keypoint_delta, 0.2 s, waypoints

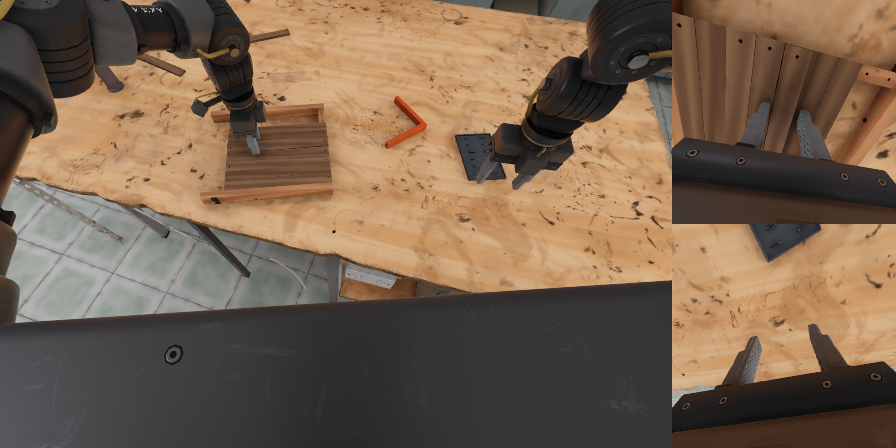R 325 478 330, 0 100 0, 98 0 -19, 60. L -203 562 500, 0 100 0, -10 0 100, 36. Base. Camera 608, 0 90 44, 100 0 0

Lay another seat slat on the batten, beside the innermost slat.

L500500500500500505501500495 B500500500
